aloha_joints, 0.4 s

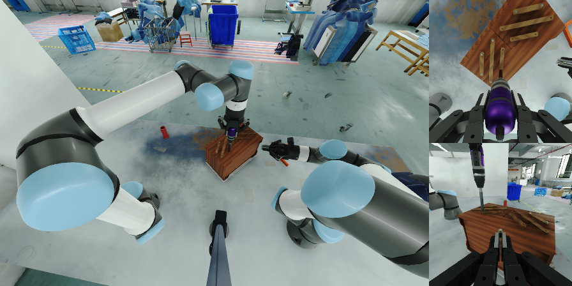R joints -31 -16 139 57 23 23, 387 -199 233, 17 97 -15, 98 -18 -1, 3. L joints 40 1 86 87 90 40, 356 -5 365, -1 1 -100, 0 -100 -1, 35. Camera -87 11 856, 60 9 -80, 15 -99 0
[0.699, 0.023, 1.501, 1.514, 1.567, 0.696, 0.42, -0.535, -0.287, 2.426, 0.990, 0.395, 0.394, 0.03]

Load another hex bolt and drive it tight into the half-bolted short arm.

[0.700, 0.022, 1.489, 1.503, 1.568, 0.698, 0.30, -0.535, -0.287, 2.426, 0.990, 0.395, 0.394, 0.03]
